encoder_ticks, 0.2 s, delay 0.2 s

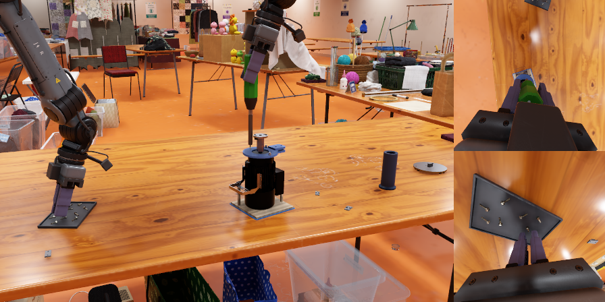R joints 23 45 -114 78 -14 -46 -158, 105 -390 789, 2 -32 -95, 100 5 0, 12. L joints 69 32 -103 114 -59 -13 46, 299 42 1103, -16 -30 -94, -88 48 0, 37. Torso joints 718. Base. Camera 1160 -602 1236, -79 53 -29, 56 83 -1
2314,2558,749,2933,1885,1522,248,12,2834,2418,876,3350,1380,1905,2576,37,718,0,0,2048

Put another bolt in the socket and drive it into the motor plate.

2314,2558,749,2933,1884,1522,248,12,2831,2417,875,3346,1383,1904,2572,27,718,0,0,2048
